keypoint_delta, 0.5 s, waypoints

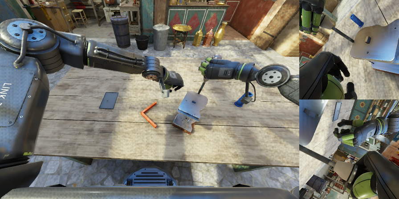R 253 287 429, -8 33 94, -99 7 -11, 0, tips 15 40 123, 21 47 124, 5 46 122, -12 47 122, -27 46 108. L 119 398 392, 6 97 25, -95 13 -28, 5, tips 18 -33 107, 18 -61 108, 7 -44 74, -10 -40 66, -21 -39 59. Base. Head 0 50. Camera 578, 0 77 64, 100 0 0

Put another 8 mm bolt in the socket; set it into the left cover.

R503500507500503500500503500t505526489i498479488m500498499l498499500 L500500500504499502496501499t500499500i500500500m500500500r500500499l500500500 B500500500
